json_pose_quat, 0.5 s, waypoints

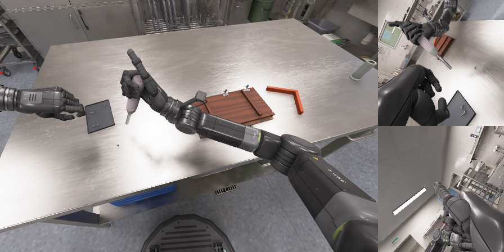R 455 152 254, -40 81 44, 90 27 33, 0, tips 66 95 80, 22 35 68, 5 31 61, -11 28 58, -27 37 70. L 491 326 97, 32 -25 -92, -5 96 -28, 5, tips 18 -32 106, 18 -61 107, 7 -44 74, -10 -40 66, -21 -39 60. Base. Camera 158 -3 489, 58 -5 -82, -6 -100 1
{"right": {"position": [0.455, 0.152, 0.254], "rotation": [0.623, -0.189, -0.495, -0.575], "gripper": 0.000, "thumb": [0.066, 0.095, 0.080], "index": [0.022, 0.035, 0.068], "middle": [0.005, 0.031, 0.061], "ring": [-0.011, 0.028, 0.058], "little": [-0.027, 0.037, 0.070]}, "left": {"position": [0.491, 0.326, 0.097], "rotation": [0.155, -0.047, 0.978, -0.134], "gripper": 0.005, "thumb": [0.018, -0.032, 0.106], "index": [0.018, -0.061, 0.107], "middle": [0.007, -0.044, 0.074], "ring": [-0.010, -0.040, 0.066], "little": [-0.021, -0.039, 0.060]}, "base": [0.000, 0.000, 0.000]}

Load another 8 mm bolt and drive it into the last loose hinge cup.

{"right": {"position": [0.454, 0.152, 0.255], "rotation": [0.622, -0.189, -0.497, -0.575], "thumb": [0.064, 0.096, 0.080], "index": [0.022, 0.038, 0.063], "middle": [0.005, 0.035, 0.056], "ring": [-0.012, 0.031, 0.053], "little": [-0.027, 0.037, 0.067]}, "left": {"position": [0.516, 0.322, 0.070], "rotation": [0.038, -0.308, 0.950, -0.046], "thumb": [0.018, -0.033, 0.106], "ring": [-0.010, -0.040, 0.065]}}
